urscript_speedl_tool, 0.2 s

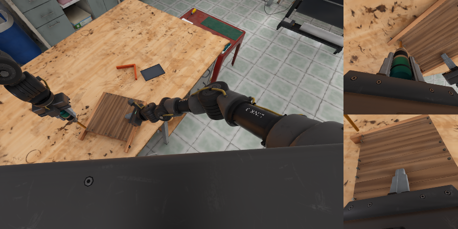R -246 745 350, -75 63 20, 26 0 97, 0. L -459 589 281, 1 100 -1, 91 0 40, 35. Base. Camera 792, 0 90 44, 100 0 0

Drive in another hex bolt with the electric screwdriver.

speedl(in_tool([0.000, 0.000, 0.000, 0.00, 0.00, 0.00]), a=5) # right
rq_move(255) # right
speedl(in_tool([0.000, -0.002, 0.025, 0.00, 0.00, 0.00]), a=5) # left
rq_move(209) # left
set_base([0.000, 0.000, 0.00])
